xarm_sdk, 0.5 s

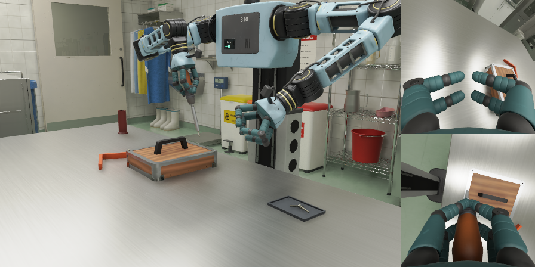R 343 -18 245, -6 24 -97, 98 21 -1, 0, tips 20 -3 129, 19 6 130, -19 5 130, -19 -5 129. L 451 333 164, 72 -42 -56, -14 -87 47, 10, tips 19 13 109, 19 -13 109, -19 -13 109, -19 13 109. Base. Camera 1092 961 366, -62 -76 -22, -77 63 -1
right.set_servo_cartesian([342.9, -18.2, 245.0, -179.2, -14.5, 101.6])
right.set_gripper_position(0)
right.move_thumb(20.0, -3.2, 129.4)
right.move_index(18.6, 6.4, 129.8)
right.move_middle(-18.6, 5.0, 129.7)
right.move_ring(-18.6, -4.8, 129.2)
left.set_servo_cartesian([450.6, 332.9, 164.4, 140.2, -43.1, 20.5])
left.set_gripper_position(76)
left.move_thumb(18.6, 13.0, 109.1)
left.move_index(18.6, -13.1, 109.1)
left.move_middle(-18.6, -13.4, 108.6)
left.move_ring(-18.6, 12.7, 109.5)
base.move(0.0, 0.0, 0.0)

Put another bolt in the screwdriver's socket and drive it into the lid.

right.set_servo_cartesian([327.0, -74.6, 233.0, -180.8, 0.3, 115.1])
right.move_thumb(18.2, 19.4, 114.0)
right.move_index(18.6, -26.3, 105.4)
right.move_middle(-18.6, -26.8, 105.3)
right.move_ring(-18.6, 25.7, 105.9)
left.set_servo_cartesian([475.7, 401.7, 156.3, 136.2, -32.7, 55.8])
left.move_index(18.6, -13.1, 109.2)
left.move_middle(-18.6, -13.5, 108.5)
left.move_ring(-18.6, 12.7, 109.6)
base.move(0.0, 0.2, 0.0)
